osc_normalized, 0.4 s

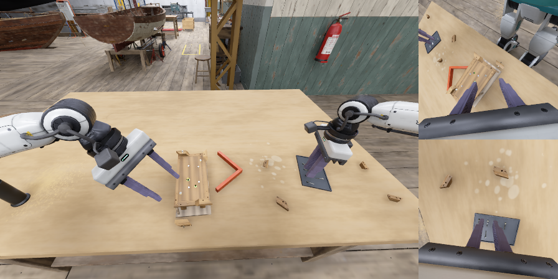R 464 -383 800, 0 0 -100, 96 -29 0, 26. L 377 113 875, 0 -45 -89, -73 61 -31, 64. Base. Camera 153 -3 1258, 73 -2 -68, -3 -100 0

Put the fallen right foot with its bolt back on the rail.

[0.000, 0.000, 0.000, 0.000, 0.000, 0.000, 0.59, -0.142, -0.089, 0.005, 0.220, -0.186, -0.336, 0.00, 0.000, 0.000, 0.000]
